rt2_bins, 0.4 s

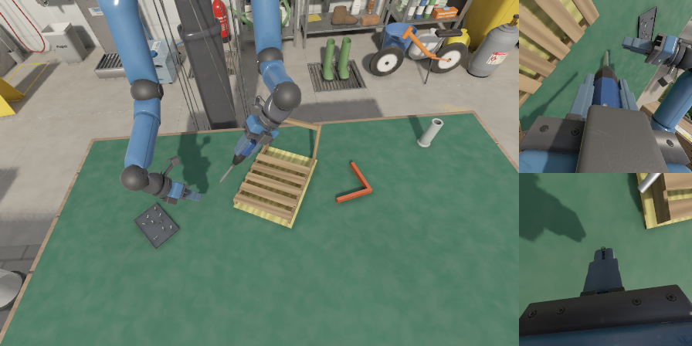R 502 -203 54, 0 56 -83, 67 62 42, 2. L 487 -9 193, -3 -64 -77, 0 -77 64, 34. Base. Camera 1006 -95 802, -56 14 -81, 33 94 -6

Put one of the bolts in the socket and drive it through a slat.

0 120 154 130 139 191 53 243 128 128 128 128 128 128 190 128 128 128
